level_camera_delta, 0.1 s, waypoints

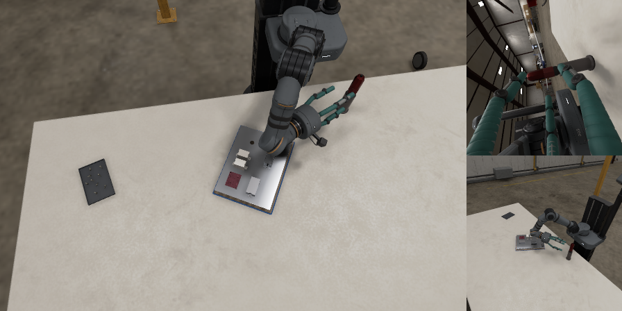R 350 854 579, 82 7 58, 24 86 -44, 80. Base. Camera 1002, -2 92 40, 100 2 0

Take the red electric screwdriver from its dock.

R531499521506500494500 B500500500
